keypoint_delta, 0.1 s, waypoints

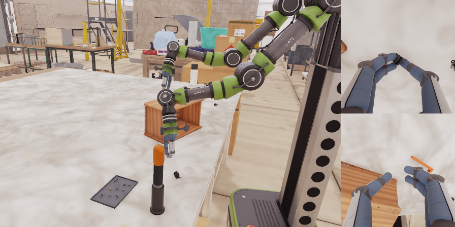R -18 380 1418, -9 99 11, 25 -9 96, 26, tips 0 -22 145, 12 21 146, -12 21 147. L 18 536 931, 3 100 9, 23 8 -97, 6, tips 0 12 145, 12 -12 146, -12 -10 146. Base. Camera 565, 1 35 94, 100 -4 0

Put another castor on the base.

R501501500501499504498500496t500500500i500499500m500500500 L500477499500499507503499497t500498499i500502499m500502500 B500500500
